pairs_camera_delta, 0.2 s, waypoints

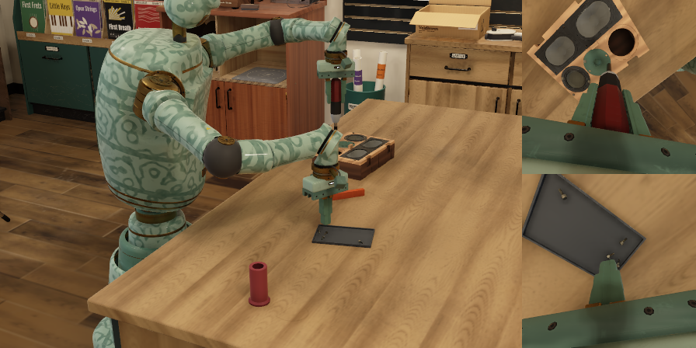R 165 115 1863, 4 93 36, -84 23 -50, 0. L 232 -233 2265, 4 92 38, -100 6 -4, 31. Base. Camera 855, -3 -93 -38

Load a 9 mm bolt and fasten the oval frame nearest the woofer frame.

R: position x=-4 y=+2 z=-4 rotation rx=-1.0 ry=-35.5 rz=-12.9 | L: position x=-1 y=-1 z=+0 rotation rx=+0.0 ry=+0.0 rz=-0.1 grip=-13 | base forward=+0 left=+0 turn_left=+0.0
